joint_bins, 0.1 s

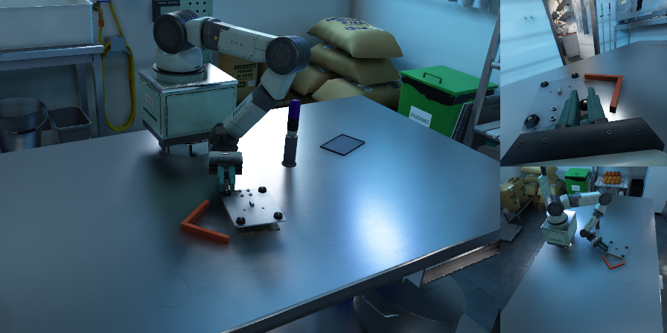R joints -31 85 -9 133 -129 96 35, 395 -63 61, 89 -42 -17, -42 -91 0, 18. Camera 1450 -645 749, -75 47 -46, 50 86 6

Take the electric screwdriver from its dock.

128 127 128 129 128 128 128 49
